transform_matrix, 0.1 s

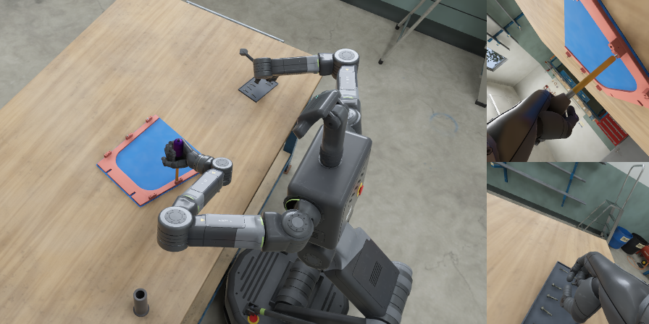R 464 -514 32, 22 -7 -97, -20 -98 3, 0, tips 17 36 106, 18 58 107, 7 44 74, -10 40 66, -21 39 59. L 558 117 164, 83 55 -10, -53 83 18, 0, tips 35 -62 103, 20 -36 71, 6 -34 71, -9 -30 67, -21 -28 66. Base. Camera -3 1028 1631, 17 -57 -80, -89 -44 12
right matrix: 0.953 -0.203 0.223 0.464 -0.192 -0.979 -0.073 -0.514 0.233 0.027 -0.972 0.032; gripper: 0.000; thumb: 0.017 0.036 0.106; index: 0.018 0.058 0.107; middle: 0.007 0.044 0.074; ring: -0.010 0.040 0.066; little: -0.021 0.039 0.059
left matrix: -0.180 -0.532 0.828 0.558 0.098 0.828 0.553 0.117 -0.979 0.180 -0.097 0.164; gripper: 0.000; thumb: 0.035 -0.062 0.103; index: 0.020 -0.036 0.071; middle: 0.006 -0.034 0.071; ring: -0.009 -0.030 0.067; little: -0.021 -0.028 0.066
base: 0.000 0.000 0.000

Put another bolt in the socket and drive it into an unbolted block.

right matrix: 0.953 -0.203 0.224 0.464 -0.191 -0.979 -0.073 -0.514 0.234 0.026 -0.972 0.032
left matrix: -0.183 -0.531 0.827 0.558 0.094 0.828 0.553 0.117 -0.979 0.179 -0.101 0.165; thumb: 0.034 -0.065 0.102; index: 0.021 -0.044 0.056; middle: 0.006 -0.044 0.056; ring: -0.011 -0.043 0.050; little: -0.022 -0.039 0.048
